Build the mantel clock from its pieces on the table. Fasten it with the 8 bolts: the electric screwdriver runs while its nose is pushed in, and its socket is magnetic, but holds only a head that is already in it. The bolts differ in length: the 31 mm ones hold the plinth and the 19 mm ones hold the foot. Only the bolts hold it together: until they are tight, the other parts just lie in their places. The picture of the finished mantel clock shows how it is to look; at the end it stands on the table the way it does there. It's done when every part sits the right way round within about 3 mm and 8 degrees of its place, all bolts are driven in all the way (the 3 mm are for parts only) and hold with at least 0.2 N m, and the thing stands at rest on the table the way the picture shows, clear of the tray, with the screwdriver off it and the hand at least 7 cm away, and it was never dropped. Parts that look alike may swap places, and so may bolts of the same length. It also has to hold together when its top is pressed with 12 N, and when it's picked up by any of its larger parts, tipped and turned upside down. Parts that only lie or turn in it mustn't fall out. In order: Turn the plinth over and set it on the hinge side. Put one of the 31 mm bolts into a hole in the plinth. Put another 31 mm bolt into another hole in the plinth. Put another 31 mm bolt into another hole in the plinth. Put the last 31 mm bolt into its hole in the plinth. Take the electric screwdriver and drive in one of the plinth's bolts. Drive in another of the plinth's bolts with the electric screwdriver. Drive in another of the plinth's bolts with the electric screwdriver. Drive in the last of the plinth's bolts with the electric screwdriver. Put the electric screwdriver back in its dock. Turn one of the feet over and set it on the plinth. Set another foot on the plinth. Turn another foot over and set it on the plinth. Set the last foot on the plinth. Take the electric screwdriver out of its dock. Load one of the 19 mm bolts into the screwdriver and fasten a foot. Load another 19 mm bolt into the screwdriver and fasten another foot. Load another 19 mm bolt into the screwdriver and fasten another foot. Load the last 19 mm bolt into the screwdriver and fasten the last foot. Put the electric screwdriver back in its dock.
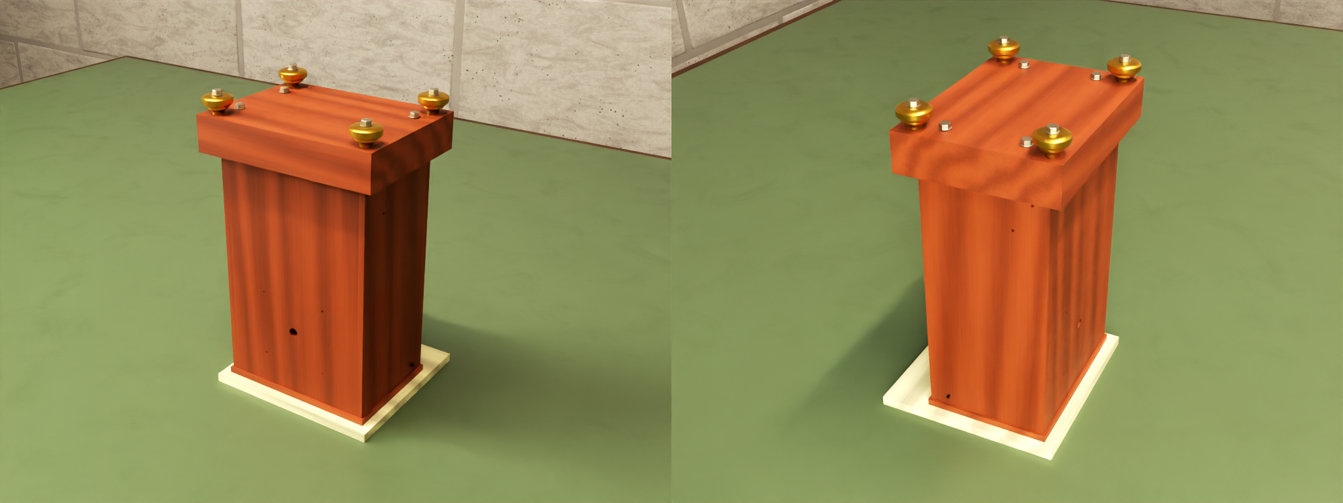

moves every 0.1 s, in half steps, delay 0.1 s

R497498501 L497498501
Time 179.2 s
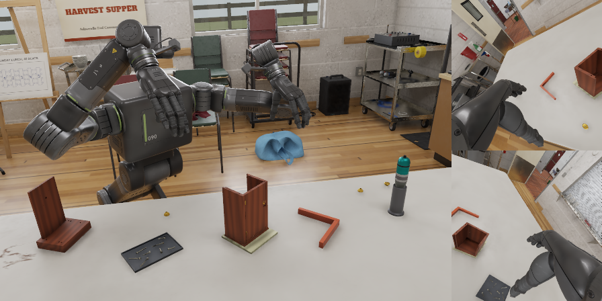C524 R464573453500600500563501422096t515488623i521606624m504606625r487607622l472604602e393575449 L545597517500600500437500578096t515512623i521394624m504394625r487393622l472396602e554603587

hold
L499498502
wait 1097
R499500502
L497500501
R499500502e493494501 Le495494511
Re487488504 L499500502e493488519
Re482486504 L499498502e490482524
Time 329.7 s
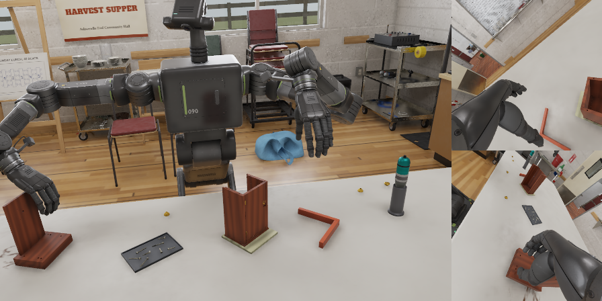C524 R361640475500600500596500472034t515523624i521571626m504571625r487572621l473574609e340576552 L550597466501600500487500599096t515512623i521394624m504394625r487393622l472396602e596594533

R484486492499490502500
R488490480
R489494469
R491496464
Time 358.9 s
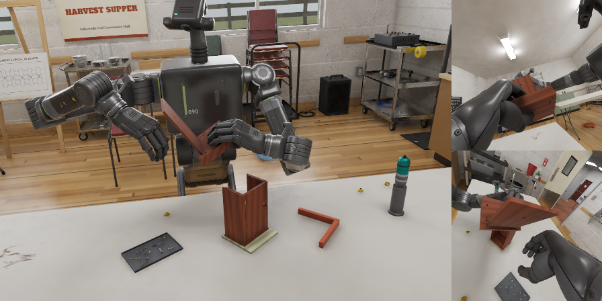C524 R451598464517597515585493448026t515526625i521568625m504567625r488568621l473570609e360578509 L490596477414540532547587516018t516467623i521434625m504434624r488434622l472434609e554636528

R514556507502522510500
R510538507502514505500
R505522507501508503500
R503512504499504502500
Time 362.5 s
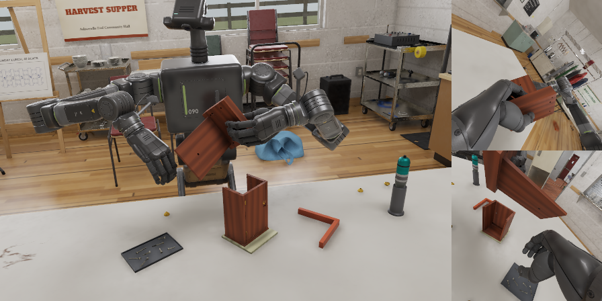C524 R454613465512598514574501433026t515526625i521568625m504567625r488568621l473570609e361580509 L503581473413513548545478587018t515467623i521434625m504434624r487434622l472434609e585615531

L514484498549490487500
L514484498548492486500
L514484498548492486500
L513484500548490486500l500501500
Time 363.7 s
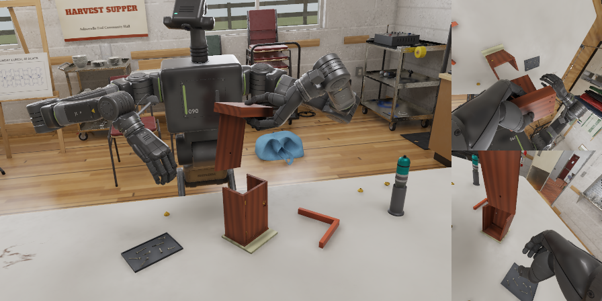C524 R454613465512598514574501433026t515526625i521568625m504567625r488568621l473570609e361580509 L513572471405496531512403522018t515467623i521434625m504434624r487434622l472435610e590590524

L509520500521496495500
L504520502510498498500
L501510503
hold
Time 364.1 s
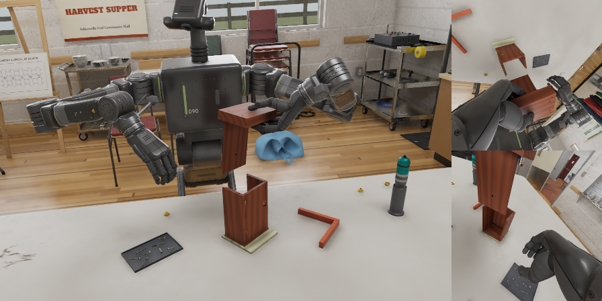C524 R454613465512598514574501433026t515526625i521568625m504567625r488568621l473570609e361580509 L515576470404495528508401508018t515467623i521434625m504434624r487434622l472434610e590589524

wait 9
Lr500502500
hold
hold
Lr501503499
hold
hold
hold
hold
Lr500502500
hold
hold
Lr500503499
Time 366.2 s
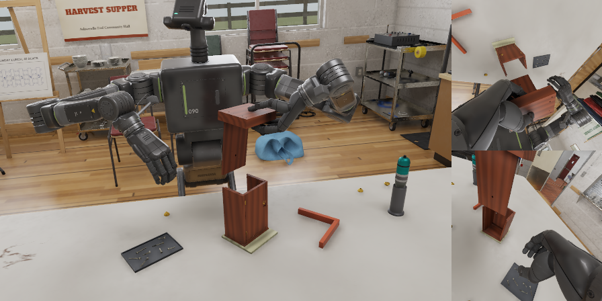C524 R454613465512598514574501433026t515526625i521568625m504567625r488568621l473570609e361580509 L515576470404495528508401508018t515467623i521434625m504434625r488434622l472434610e590589524

hold
hold
hold
hold
hold
hold
Lt502476490
hold
Ll501501500
hold
hold
hold
Ll500501500
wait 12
L497498501
L496500500498502499500
L493504496495504497500
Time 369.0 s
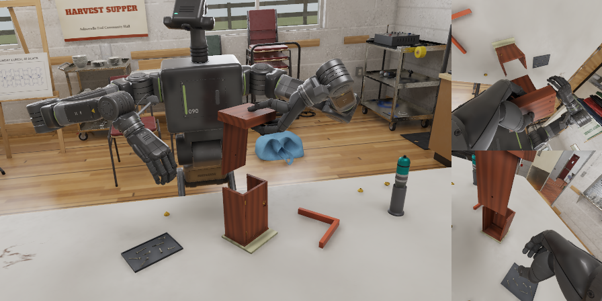C524 R454613465512598514574501433026t515526625i521568625m504567625r488568621l473570609e361580509 L515576470404495529507401508018t516467623i521434625m504434625r488434622l472435610e589589523

L491508495493506496500t501476490
L489510495493508496500
L489510495492506498500
L493510496496504500500
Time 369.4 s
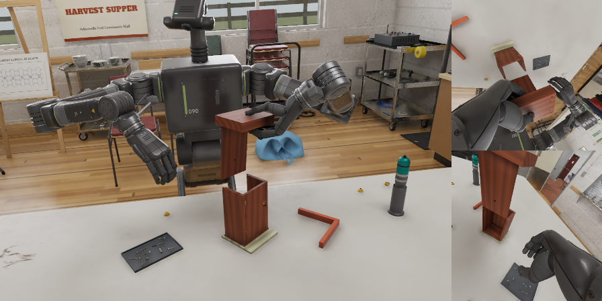C524 R454613465512598514574501433026t515526625i521568625m504567625r488568621l473570609e361580509 L513579469406499533506401513018t516467623i521434625m504434625r488434622l472435610e587589521

L498514499
L501510503500500500500
L501504503
L501500503
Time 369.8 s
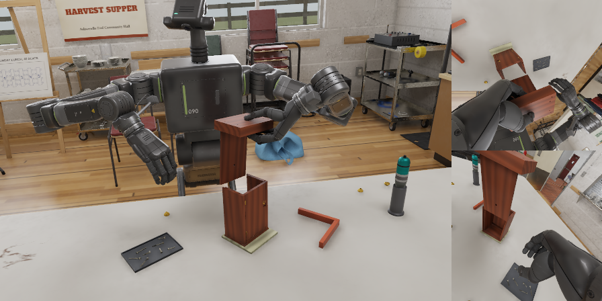C524 R454613465512598514574501433026t515526625i521568625m504567625r488568621l473570609e361580509 L512582468406500534505401514018t516467623i521434625m504434625r488434622l472435610e587590521

hold
Ll499500500
hold
hold
Ll501500500
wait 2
Ll500502499
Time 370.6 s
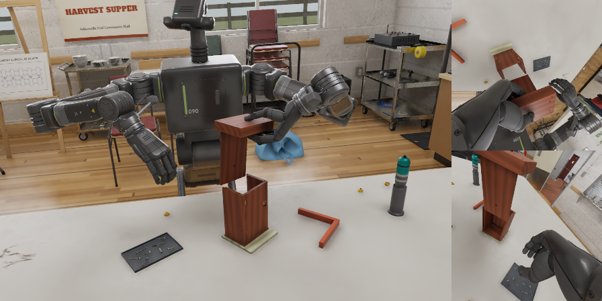C524 R454613465512598514574501433026t515526625i521568625m504567625r488568621l473570609e361580509 L512582468406500534505401514018t516467623i521434625m504434625r488434622l472434610e587590521

hold
hold
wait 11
Li500517494
hold
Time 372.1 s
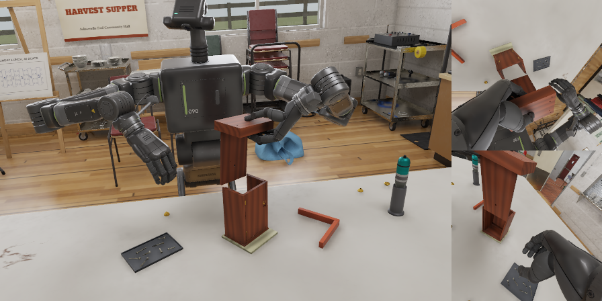C524 R454613465512598514574501433026t515526625i521568625m504567625r488568621l473570609e361580509 L512582468406500534505401514018t516467623i521434625m504434624r488434622l472435609e587590521

hold
hold
hold
Ll500501500
hold
hold
hold
hold
Lt501475489
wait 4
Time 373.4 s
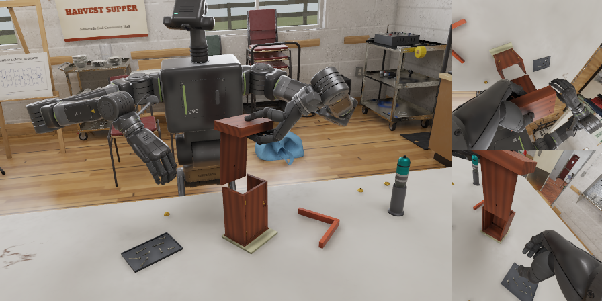C524 R454613465512598514574501433026t515526625i521568625m504567625r488568621l473570609e361580509 L512582468406500534505401514018t516467623i522434625m504434625r488434622l472434609e587590521

hold
hold
Ll501501500
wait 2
Ll500501500
hold
L499498502
L498500504
L502500505
L505498507
L508496506501500498500
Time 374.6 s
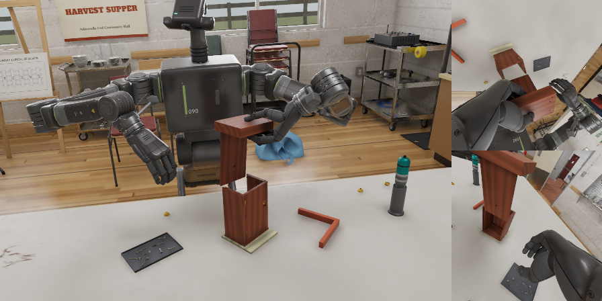C524 R454613465512598514574501433026t515526625i521568625m504567625r488568621l473570609e361580509 L513582468406500534505401514018t516467623i522434625m504434625r488434622l472434610e587591521

L509496505
L505496503502500496500
L501498503504500497500
L497498501505500496500i498517494
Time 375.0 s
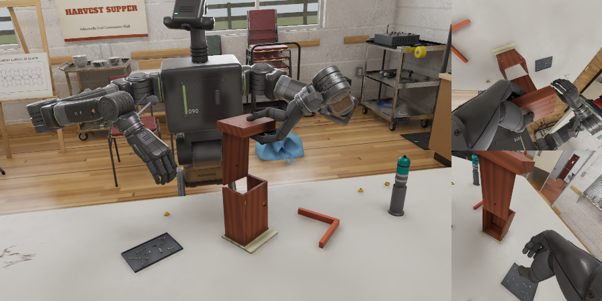C524 R454613465512598514574501433026t515526625i521568625m504567625r488568621l473570609e361580509 L514582469406501534503401512018t516467623i522434625m504434625r488434622l472434610e587590522

L497498501505500496500l500502500
L496498498505500496500
L493500496505500496500
L493500496505500494500
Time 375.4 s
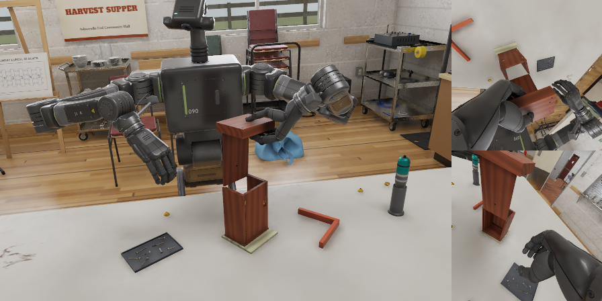C524 R454613465512598514574501433026t515526625i521568625m504567625r488568621l473570609e361580509 L513582468406503534501400509018t515467623i520434625m504433625r488433622l472433610e586589521

L493500496505500494500
L495498497505500496500i500516495
L495498497505500496500
L498500499
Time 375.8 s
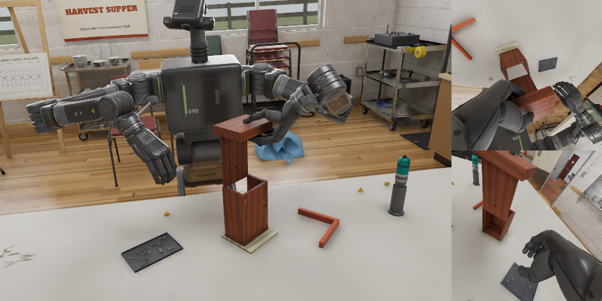C524 R454613465512598514574501433026t515526625i521568625m504567625r488568621l473570609e361580509 L512583467406505534497400506018t515467623i520434625m504433625r488433622l472434610e584588518

L500502500501498498500
L504502502
L503500504500498500500
hold
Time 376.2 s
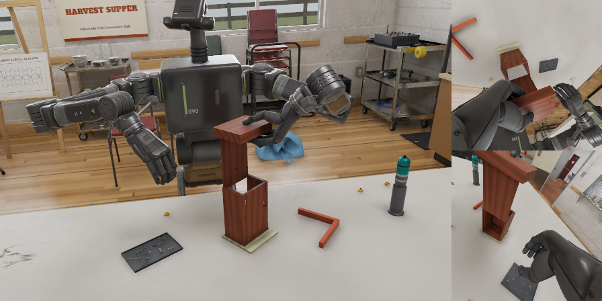C524 R454613465512598514574501433026t515526625i521568625m504567625r488568621l473570609e361580509 L512584466406506533496400505018t515467623i520434625m504433625r488433622l472434610e584588518

hold
Lt503476490
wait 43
Lt503476490
Rt500495500i500507500m500503500
Rt500477501i500526499m500515500r500508501l499503500
Rt498458495i500545492m500534497r499528499l498516499
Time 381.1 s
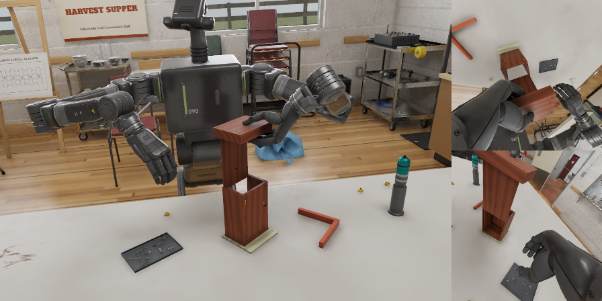C524 R454613465512598514574501433031t515524625i521571625m504569625r488568621l473570609e361580509 L511584466406506532496400506018t515467623i520434625m504433625r488433622l472434610e584588518

Rt499449485i500548485m500549489r500549491l496532493
Rt499461483i500537483m501543486r500546487l496544480
Rt500477485i500520488r501535484l499533481
Rt502491492m500512492l500522482
